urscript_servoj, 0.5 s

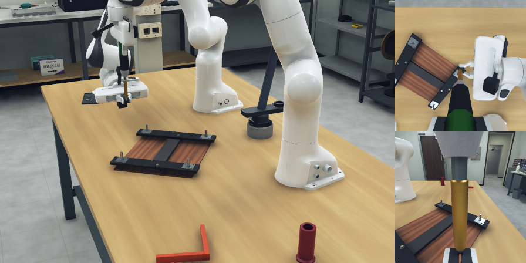R joints -44 29 45 141 78 67 20, 478 -162 157, 0 99 -10, 100 0 0, 3. L joints 33 21 22 90 -9 70 57, 479 -154 347, 2 0 -100, 0 -100 0, 30. Camera 908 1616 789, -34 -86 -39, -93 38 -1
servoj([-0.7752, 0.5060, 0.7770, 2.4580, 1.3639, 1.1709, 0.3573]) # right
rq_move(246) # right
servoj([0.5707, 0.3635, 0.3835, 1.5685, -0.1641, 1.2280, 0.9884]) # left
rq_move(161) # left

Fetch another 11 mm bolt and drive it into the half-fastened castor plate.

servoj([-0.7517, 0.3996, 0.7953, 2.4863, 1.3767, 1.0941, 0.4152]) # right
rq_move(254) # right
servoj([0.5632, 0.3594, 0.3842, 1.5871, -0.1551, 1.2084, 0.9815]) # left
rq_move(254) # left
